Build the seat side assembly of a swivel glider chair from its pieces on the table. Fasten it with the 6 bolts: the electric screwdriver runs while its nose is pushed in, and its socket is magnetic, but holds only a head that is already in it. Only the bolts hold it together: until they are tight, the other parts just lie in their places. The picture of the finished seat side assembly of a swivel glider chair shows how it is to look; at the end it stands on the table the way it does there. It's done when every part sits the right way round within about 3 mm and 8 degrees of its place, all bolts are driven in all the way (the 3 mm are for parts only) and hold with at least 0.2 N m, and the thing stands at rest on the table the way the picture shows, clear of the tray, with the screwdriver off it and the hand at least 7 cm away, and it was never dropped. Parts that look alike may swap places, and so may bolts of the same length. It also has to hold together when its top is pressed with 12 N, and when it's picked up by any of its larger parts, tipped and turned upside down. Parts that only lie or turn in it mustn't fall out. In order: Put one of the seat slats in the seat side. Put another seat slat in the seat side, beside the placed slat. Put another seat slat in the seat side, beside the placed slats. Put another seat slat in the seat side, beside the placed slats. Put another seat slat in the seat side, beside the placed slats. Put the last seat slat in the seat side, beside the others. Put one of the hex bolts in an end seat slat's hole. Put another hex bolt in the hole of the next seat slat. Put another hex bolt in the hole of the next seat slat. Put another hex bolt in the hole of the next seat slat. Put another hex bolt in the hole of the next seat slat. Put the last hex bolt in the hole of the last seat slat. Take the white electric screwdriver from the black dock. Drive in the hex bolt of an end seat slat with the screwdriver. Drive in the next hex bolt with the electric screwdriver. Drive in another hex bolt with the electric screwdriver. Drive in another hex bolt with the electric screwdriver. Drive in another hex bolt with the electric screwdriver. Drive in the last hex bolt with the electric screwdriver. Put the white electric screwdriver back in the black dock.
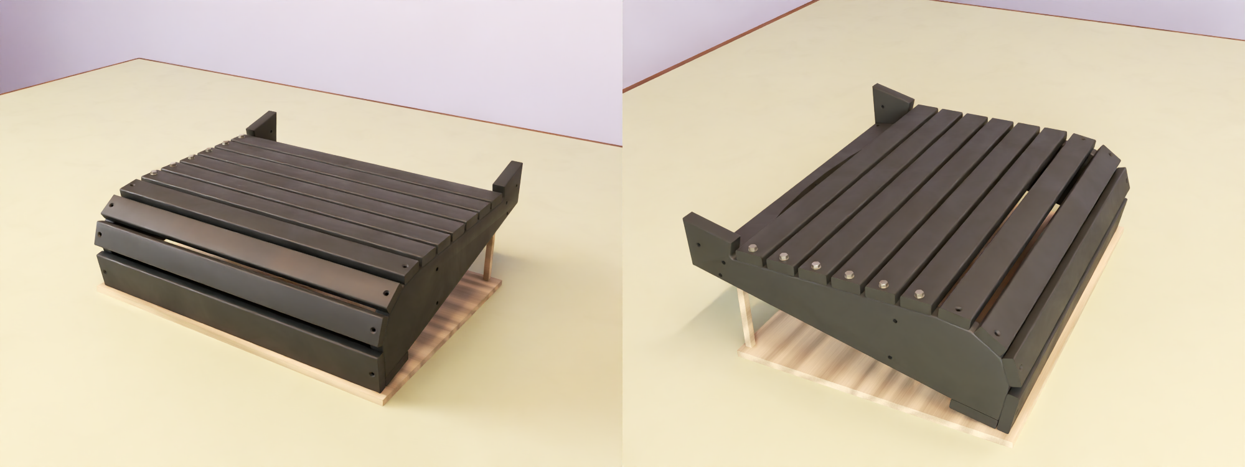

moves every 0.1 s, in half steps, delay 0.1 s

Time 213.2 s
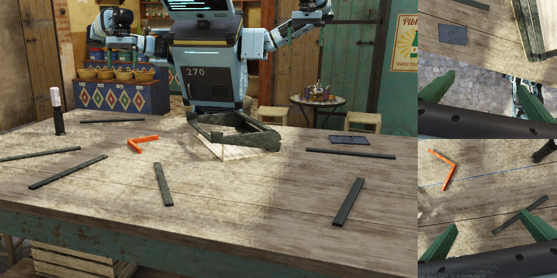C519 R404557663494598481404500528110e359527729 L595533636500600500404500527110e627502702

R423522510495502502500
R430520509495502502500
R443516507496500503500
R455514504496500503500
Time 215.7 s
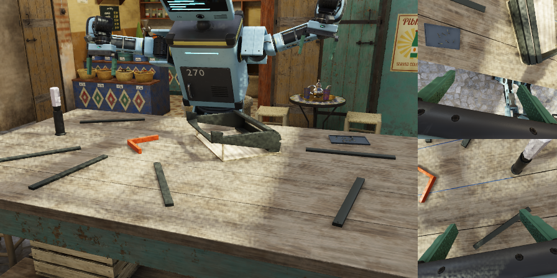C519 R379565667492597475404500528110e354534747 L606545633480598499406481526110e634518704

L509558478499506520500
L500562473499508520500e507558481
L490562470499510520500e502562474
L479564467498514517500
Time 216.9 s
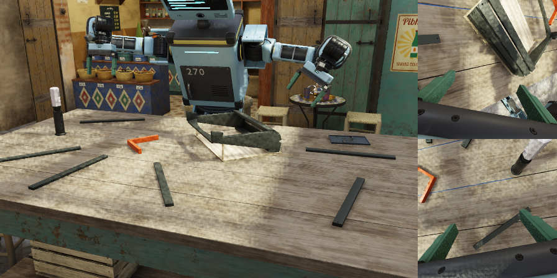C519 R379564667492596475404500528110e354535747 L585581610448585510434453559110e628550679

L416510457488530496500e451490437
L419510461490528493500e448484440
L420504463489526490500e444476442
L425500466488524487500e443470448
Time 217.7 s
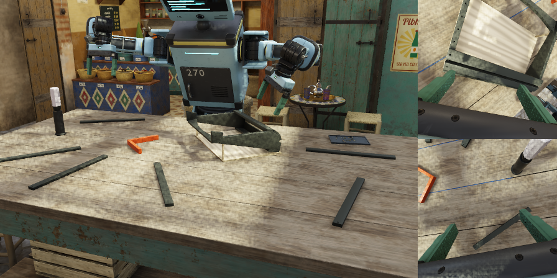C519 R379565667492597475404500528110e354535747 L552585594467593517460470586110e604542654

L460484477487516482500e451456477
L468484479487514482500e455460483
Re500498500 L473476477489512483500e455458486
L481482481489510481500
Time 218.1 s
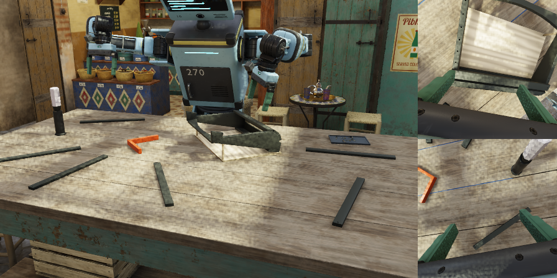C519 R379564666492596475404500528110e354534748 L542580589482598511468483593110e592532648

L484478483490508484500e465468493
L488476485490506488500
L491480486490506488500e476472499
L494486490492506489500
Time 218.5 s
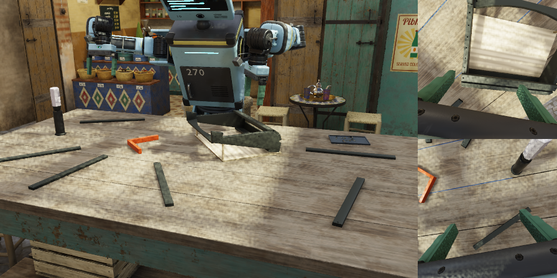C519 R379565667492596475404500528110e354535747 L538576585494600505472494596110e584525646

L495488493495504493500
L498490495497502496500e490486502
hold
hold
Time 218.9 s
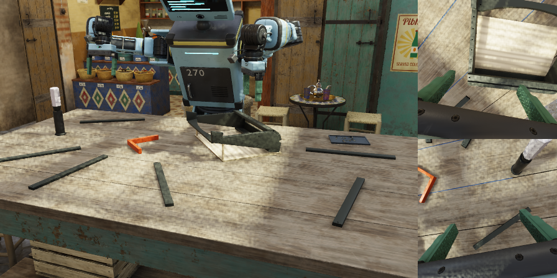C519 R379565667492596475404500528110e354535747 L537573583500600500475500597110e581522646

L498500499
hold
hold
hold
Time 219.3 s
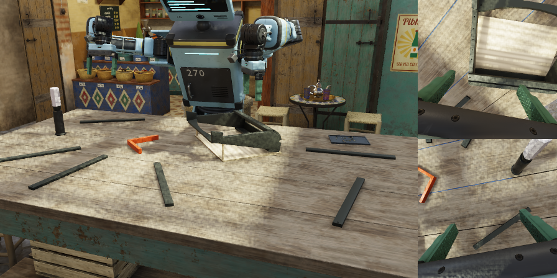C519 R379565667492596475404500528110e354535747 L537573583500600500475500597110e581521646

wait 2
L500502500
L500506500
L502508501500500500460
L502508501500500500460
L500510500500498500460
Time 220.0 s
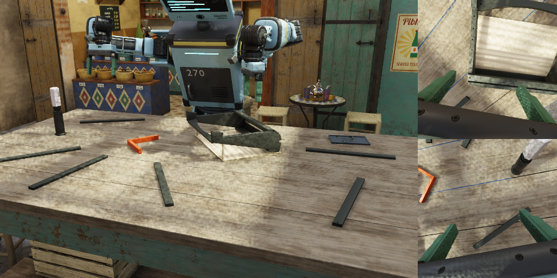C519 R379565667492596475404500528110e354535747 L538574583500600500475500597100e581522646

L500512500500498500460
L500512500500500500460
L500510500
L500506500
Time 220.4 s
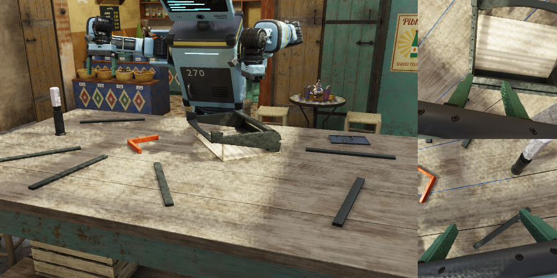C519 R379565667492596475404500528110e354535747 L537577583500600500475500597043e581523646

hold
hold
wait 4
B505499496
B516495486
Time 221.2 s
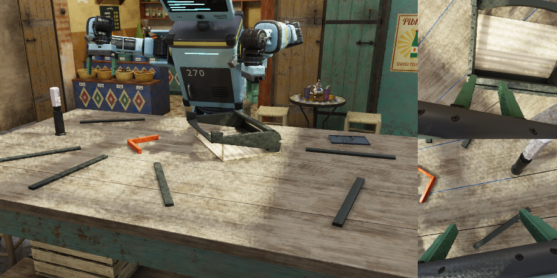C519 R379565667492596475404500528110e354535747 L537577583500600500475500597039e581523646

B530491474
B542487464
B551484457
B554482453
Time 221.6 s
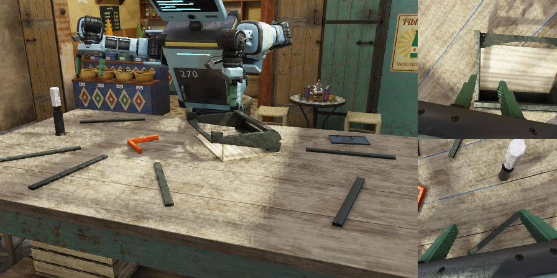C519 R363565665490596476407499536110e346535748 L514577568500600500483500599039e566523630

B554482453
L499500502 B548484458
B540487465
B528491475
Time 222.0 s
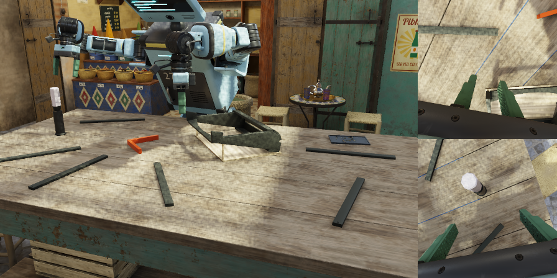C519 R337565665487597477413500549110e332535749 L473578548501600501497499600039e533523603

B514496487
hold
hold
hold
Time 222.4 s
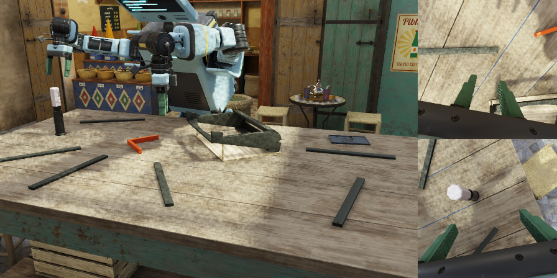C519 R332565666486597478414500552110e327535751 L463577545500600501500499600039e521523594

hold
hold
hold
hold
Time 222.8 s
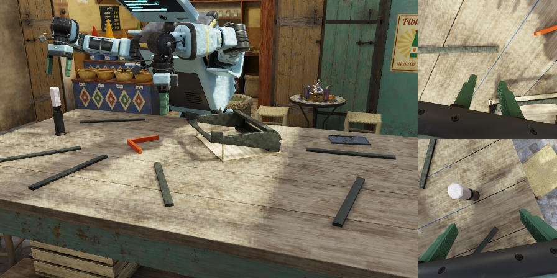C519 R332565666486596478414500552110e328535751 L463577545500600500500500600039e522523595

hold
hold
hold
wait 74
L500502500500496500500
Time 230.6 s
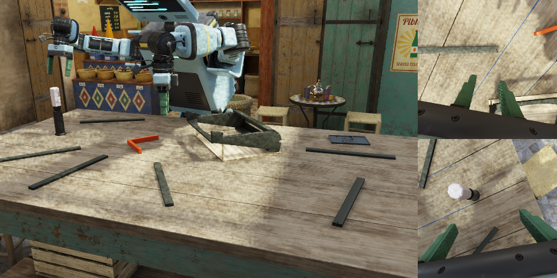C519 R332565666486596478414500552110e328535751 L463577545500600500500500600039e522523595

L498504499500492500500
L499506497500486500500
L497508496500480500500
L497512496500476500500
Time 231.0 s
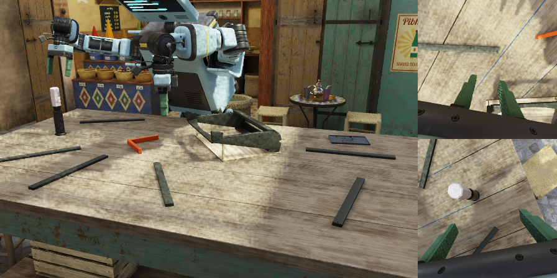C519 R332565666486596478414500552110e328535751 L463578544500600500492500600039e522523594

L497514496500472500500
L496514495500466500500
L496516495500464500500
L496516495500464500500
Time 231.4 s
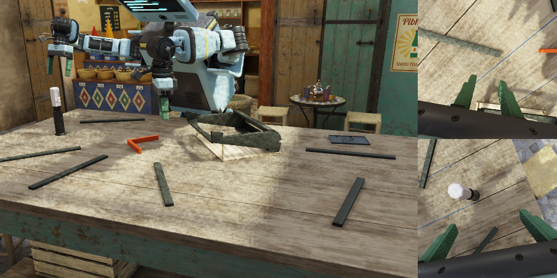C519 R332565666486596478414500552110e328535751 L462581544500600500469500595039e520525594

L494516495500462500500e489500499
L494516495500462500500
L493516496500464500500
L495518497500464500500
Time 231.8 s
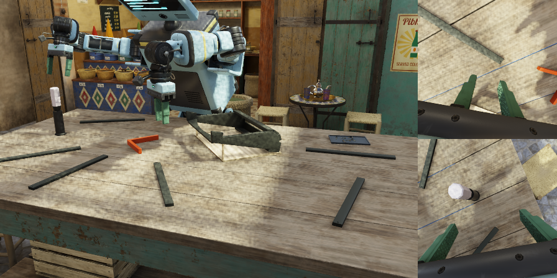C519 R332565666486596478414500552110e328534751 L461585543500600501443500582039e518525594

L496514495500464500500
L496516495500464500500
L494518495500464500500
L496518495500464500500e491502500
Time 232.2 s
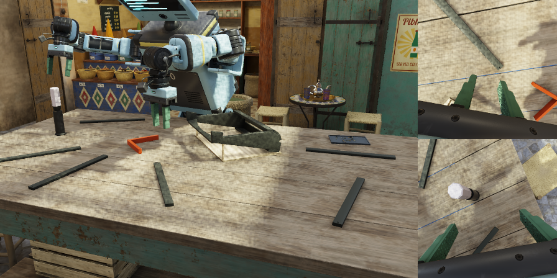C519 R332565666486596478414500552110e328535751 L460589542500600501423500563039e517528593

Re499506497 L496516495500464500500
L496516494500464500500
L496518494500464500500e491504500
Re500498500 L494512495497464501500
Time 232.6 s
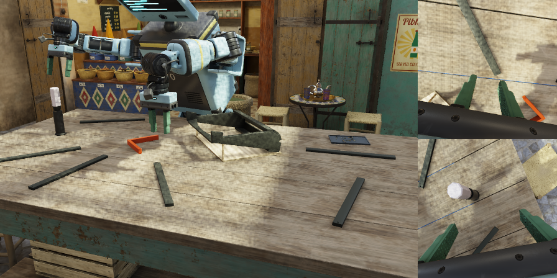C519 R332565666486597478414500552110e328536751 L459593540500600501408500540039e514530593

L495516497498464499500
L497520496500464500500e489506499
L495510493499462502500
L496518495500462500500
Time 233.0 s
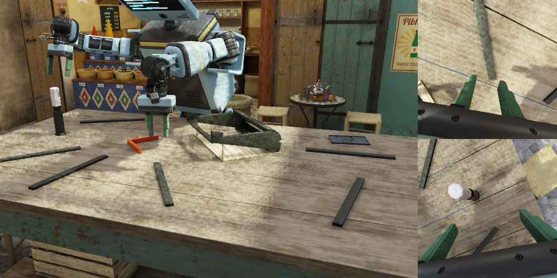C519 R332564666486596478414500552110e328535751 L458596539500600500401500512039e512530593

L495520497500466500500
L496514495500470500500
L496510494500474500500
L497508496500478500500
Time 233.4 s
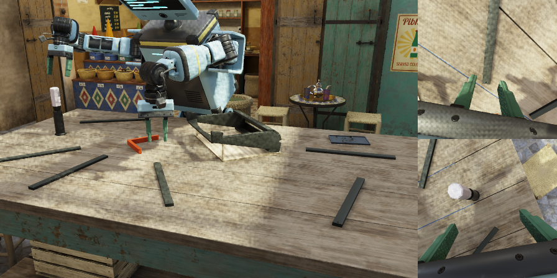C519 R332565666486596478414500552110e328535751 L457599538500600500401500486039e510532593

L498506499500484500500
L498504499500490500500
hold
L500502500500498500500
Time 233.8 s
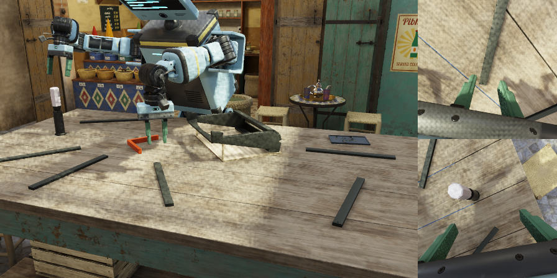C519 R332565666486596478414500552110e328535751 L456600538500600500403500476039e509533593

hold
hold
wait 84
L500504500
L500510500
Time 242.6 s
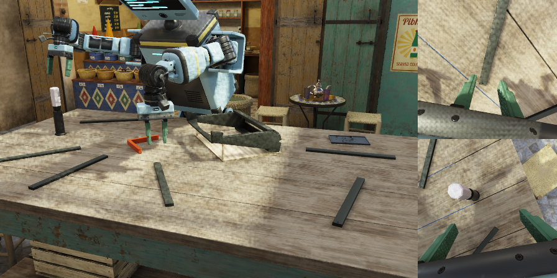C519 R332565666486596478414500552110e328535751 L456601538500600500403500475039e509533593

L501520498
L501530498
L500538500500502500500
L500542500
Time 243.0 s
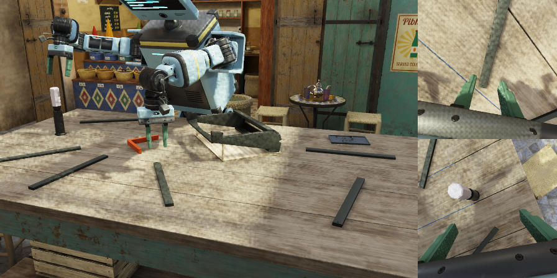C519 R332565666486596478414500552110e328535751 L457605538500600500403500475039e508536593

L501542498
L501540498
L500530500
L502518501
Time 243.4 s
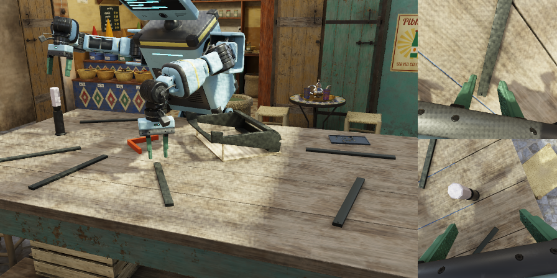C519 R332565666486596478414500552110e328535751 L457613537500600500403500476039e507541593

L500510500
hold
hold
hold
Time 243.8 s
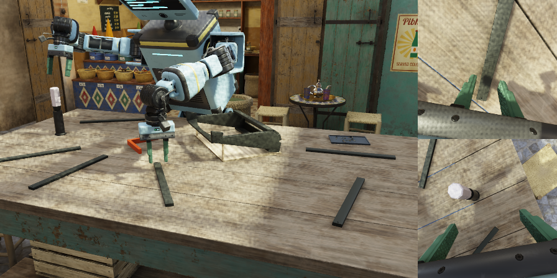C519 R332565666486596478414500552110e328535751 L457617537500600500403500476039e507543593

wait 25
L500506500
L500512500
L500520500
L500524500
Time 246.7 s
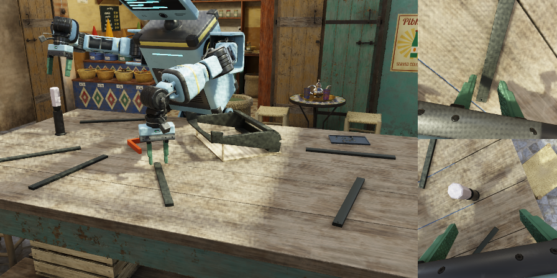C519 R332565666486596478414500552110e328535751 L457619537500600500403500476039e507543593

L500524500
L501522498
L498514499
L497508501
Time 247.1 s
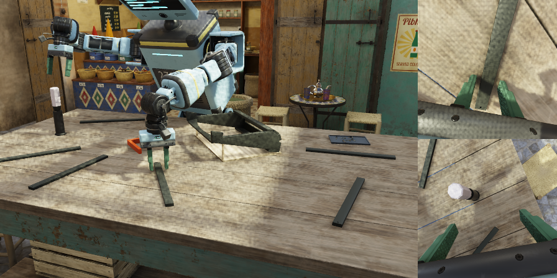C519 R332565666486596478414500552110e328535751 L457624537500600500403500476039e506547593

L500504500
hold
hold
L500500500502498501461
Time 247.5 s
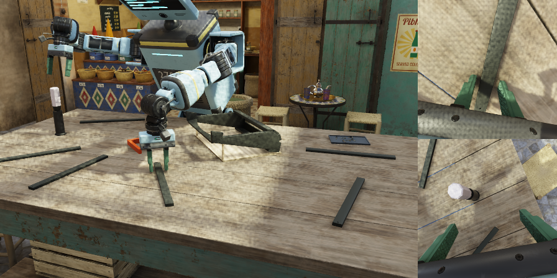C519 R332565666486596478414500552110e328535751 L457624537500600500403500476039e505548593

Le497494501
L500500500500500500500
hold
hold
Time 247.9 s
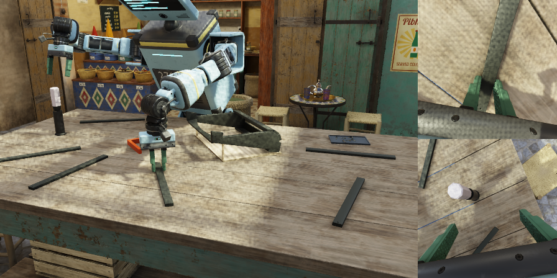C519 R332565666486596478414500552110e328535751 L457624537500600501403500475023e505547593

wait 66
L500496500
L500492500
L500486500
L501478503500502500500
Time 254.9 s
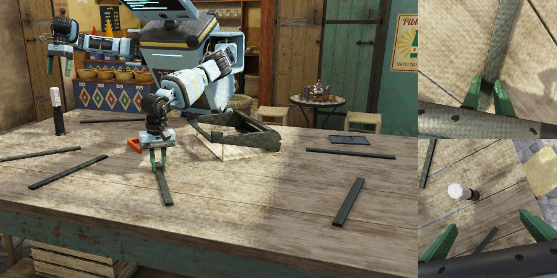C519 R332565666486596478414500552110e328535751 L457624537500600501403500476022e505546593

L500472504500508500500
L499470506498512499500
L495470509498518499500
L496474512501522498500
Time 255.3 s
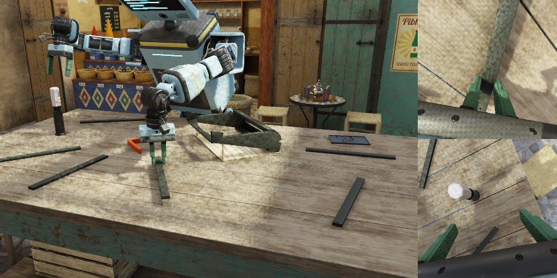C519 R332565666486596478414500552110e328535751 L457618538500600500402500481022e507543593

L494480515501528498500
L493486519499532497500
L493490519499534497500
L494490517499532497500e502486501
